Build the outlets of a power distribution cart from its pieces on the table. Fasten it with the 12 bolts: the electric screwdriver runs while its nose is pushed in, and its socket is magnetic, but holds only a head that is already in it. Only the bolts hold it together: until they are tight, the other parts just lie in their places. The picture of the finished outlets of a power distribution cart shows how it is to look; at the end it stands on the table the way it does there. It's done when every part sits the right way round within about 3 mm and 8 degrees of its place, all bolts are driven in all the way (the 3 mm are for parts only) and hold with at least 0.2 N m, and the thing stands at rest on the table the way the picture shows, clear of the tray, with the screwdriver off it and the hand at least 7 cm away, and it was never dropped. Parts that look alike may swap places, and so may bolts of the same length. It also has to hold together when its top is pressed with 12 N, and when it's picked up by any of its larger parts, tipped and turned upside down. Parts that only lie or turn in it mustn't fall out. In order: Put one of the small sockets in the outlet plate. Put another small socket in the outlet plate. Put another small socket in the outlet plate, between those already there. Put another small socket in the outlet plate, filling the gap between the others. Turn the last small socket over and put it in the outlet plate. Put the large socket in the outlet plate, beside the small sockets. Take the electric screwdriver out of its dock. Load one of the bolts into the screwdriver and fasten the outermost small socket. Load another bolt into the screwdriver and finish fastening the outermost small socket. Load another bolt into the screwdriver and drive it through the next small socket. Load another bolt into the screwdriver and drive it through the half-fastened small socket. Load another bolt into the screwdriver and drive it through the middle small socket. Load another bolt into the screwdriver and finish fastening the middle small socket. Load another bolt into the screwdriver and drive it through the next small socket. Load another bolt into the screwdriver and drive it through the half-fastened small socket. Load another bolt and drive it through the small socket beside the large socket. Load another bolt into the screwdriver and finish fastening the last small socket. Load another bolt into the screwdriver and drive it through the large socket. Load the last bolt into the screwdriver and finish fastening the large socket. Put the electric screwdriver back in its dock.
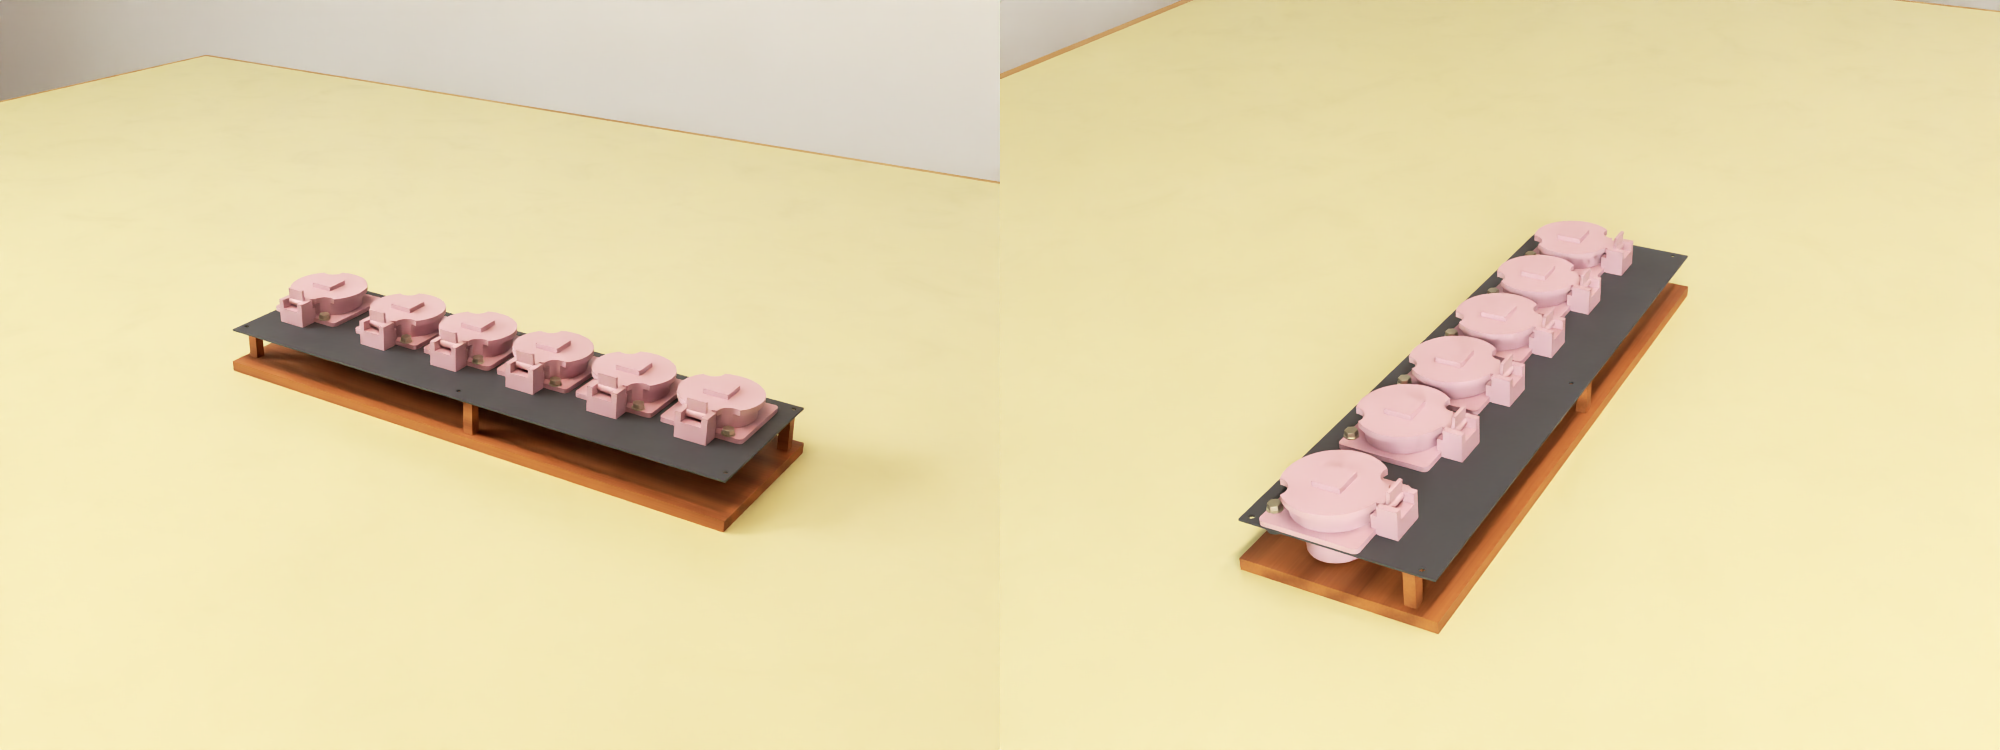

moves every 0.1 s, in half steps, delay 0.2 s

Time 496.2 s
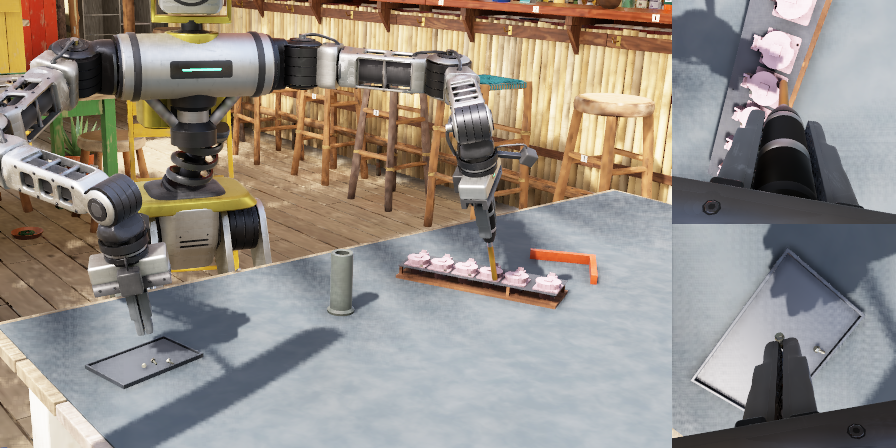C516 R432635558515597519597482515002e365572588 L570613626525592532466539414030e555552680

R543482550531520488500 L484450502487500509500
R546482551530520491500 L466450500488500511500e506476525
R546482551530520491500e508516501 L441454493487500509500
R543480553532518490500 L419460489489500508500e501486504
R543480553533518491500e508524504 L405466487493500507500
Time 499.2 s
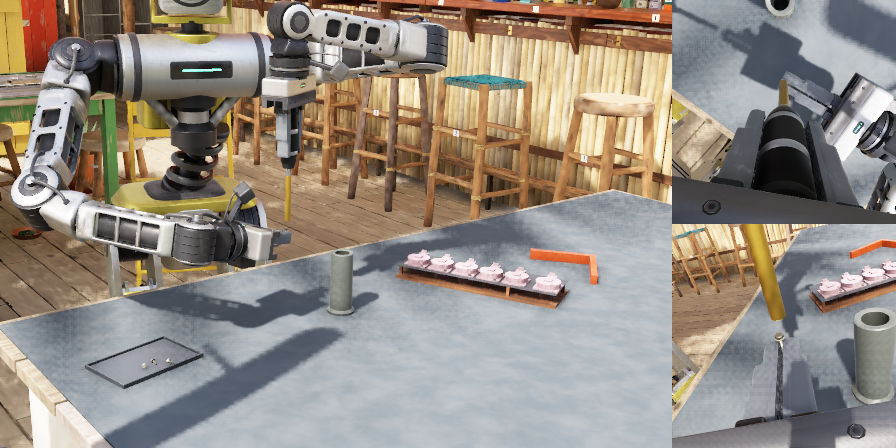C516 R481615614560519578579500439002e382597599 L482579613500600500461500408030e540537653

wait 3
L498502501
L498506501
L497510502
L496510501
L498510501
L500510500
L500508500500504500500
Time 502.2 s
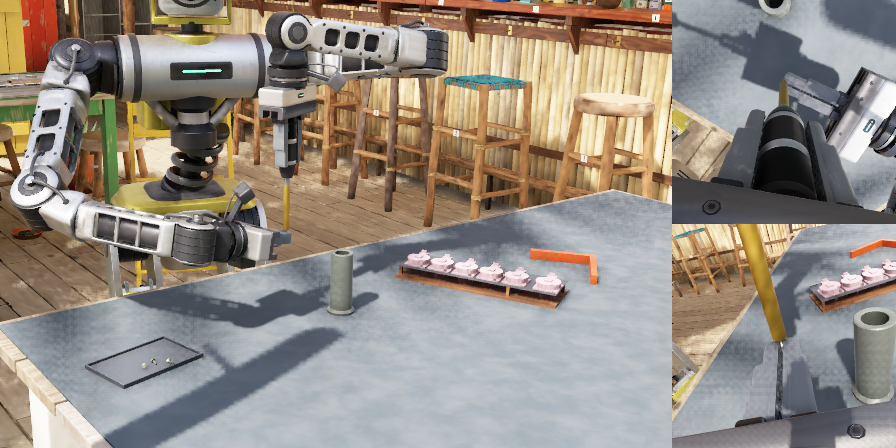C516 R481615614560519578579500439002e382596598 L481583613500600500457500410030e540539653

R500498500
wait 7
R500500500500500500514
R500500500500500500510
hold
hold
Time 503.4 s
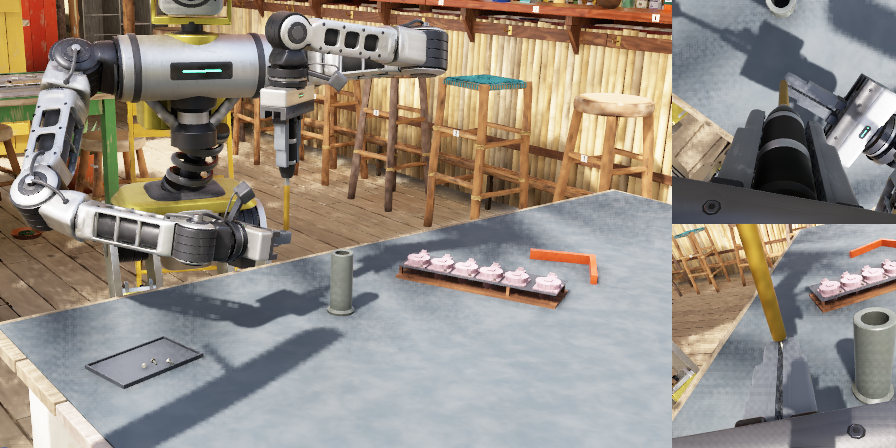C516 R481615614560519578579500439004e382596598 L481583613500600500461500408030e540538653

hold
L501496502
L501492502
R499500498 L503486500
R495500496 L508482501
R488498486500502503500 L525484507
R482498478501502509503 L544490513
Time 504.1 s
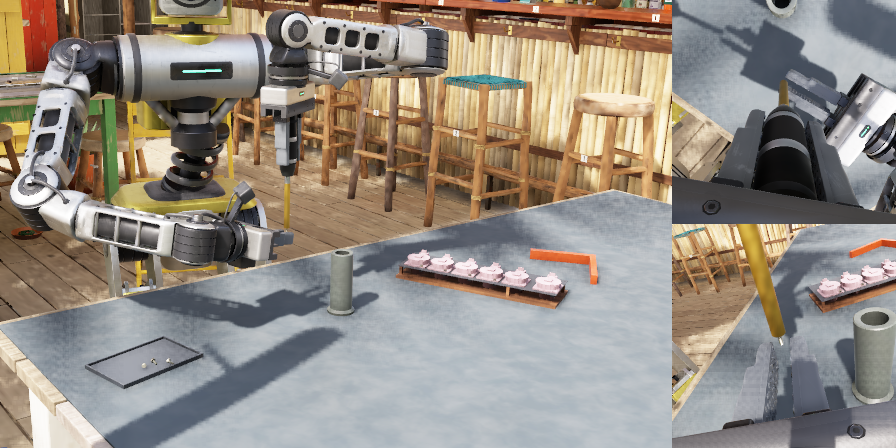C516 R481615614560519578579500439012e382596598 L481582614500600500461500408030e540538653

R477500467502504520500 L564500518500498500500
R471506459504508534495 L582510523
R467512457504512547500 L592514526
R467518457504516554500 L597516527
R467520457505518555500 L597518529e532514583
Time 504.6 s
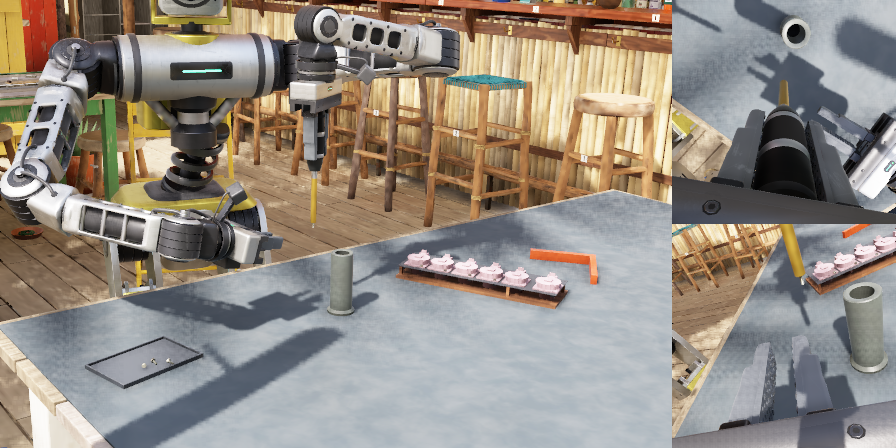C516 R475615607559526576576513436009e378592596 L495581617500600500461500408030e548540664

R467520457505522555500 L597518529
R467518457502524555500 L594516529
R466518456501528553500 L593516527
R466520456501530553500 L595516526
R466520456500532552500 L596516525
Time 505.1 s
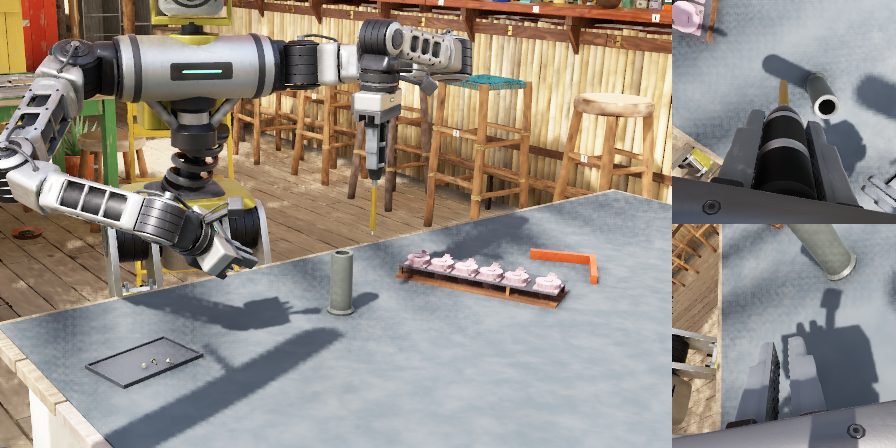C516 R466620595552552567547549426009e373582590 L521586624500600500461500408030e556545686

R466520456499534550500 L598514524
R466518456498538548500 L598514524
R465518454496540547500 L599514525
R463516455494540543500 L599516528
R463516455493542542500 L596516528499500498500
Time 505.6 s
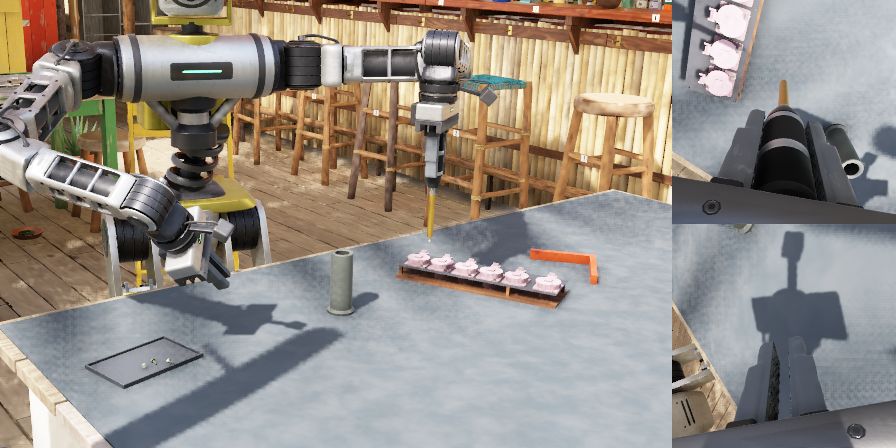C516 R457625583541574553495560420009e371572587 L548590631500600500461500408030e558548701

R465514454492544540500 L593516524
R465514454491546539500 L591516524e498496511
R465516451488548535500 L587518522
R466516453487548534500 L573526519
R466516453486550532500 L554534513
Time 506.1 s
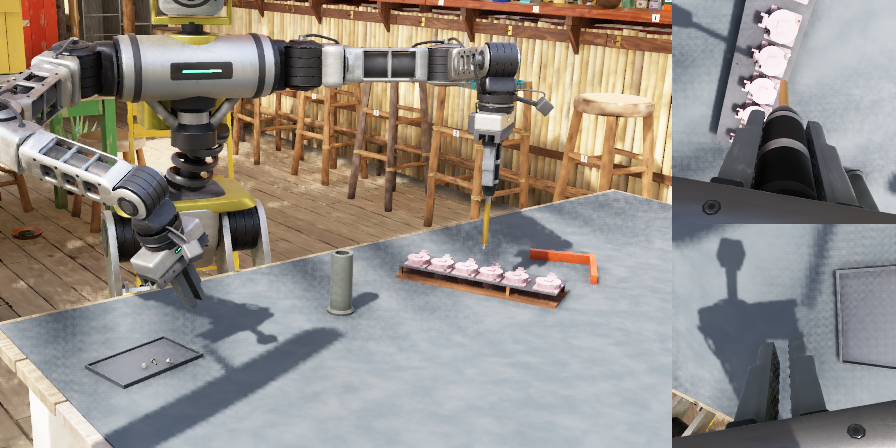C516 R447630571526590534443543430009e370564585 L574595638500600500461500408030e558549708

R466514453484550529500 L532536507
R466516456481550526500 L513532501
R465518458482548523500 L502522499
R469522463482542520500 L497510500
R475524471485532513500
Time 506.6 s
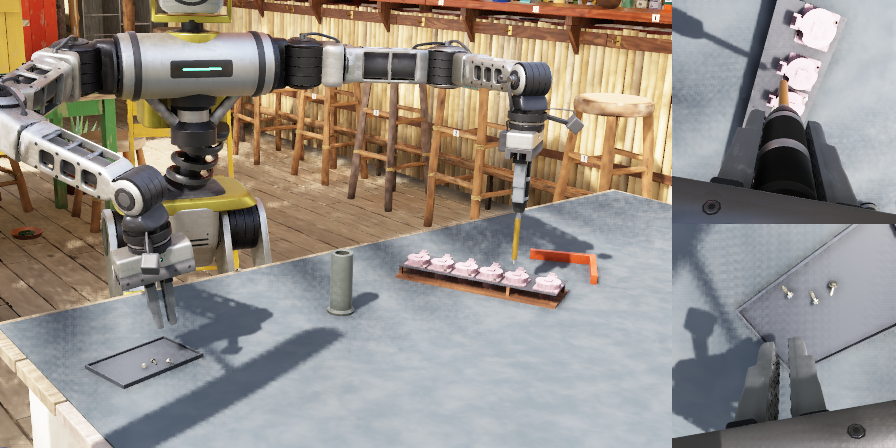C516 R437634558510599512408514462009e371560584 L587604641500600500461500408030e558551707

R483524480490522507500
R490518490
R498510497498502501500
hold
hold
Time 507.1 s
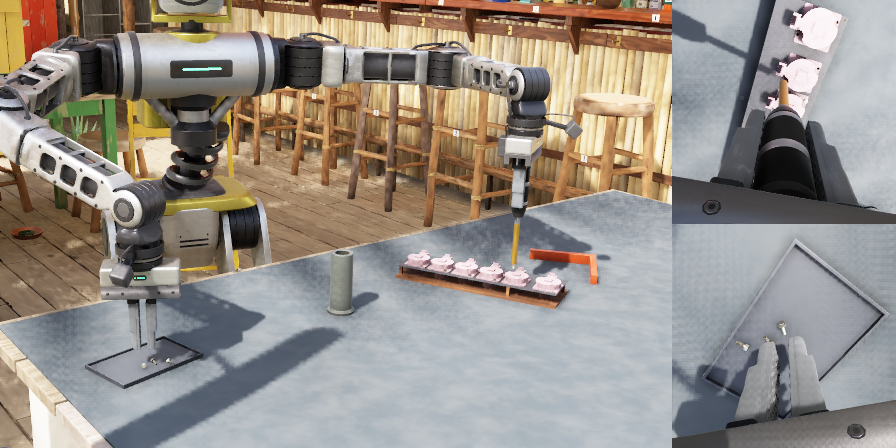C516 R431640551500600500401500487009e372560584 L586605641501600500461500408030e558551707

hold
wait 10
R500502500 L500500500
R499504496 L500502500
R500508493 L498506501
R501514484 L498508501
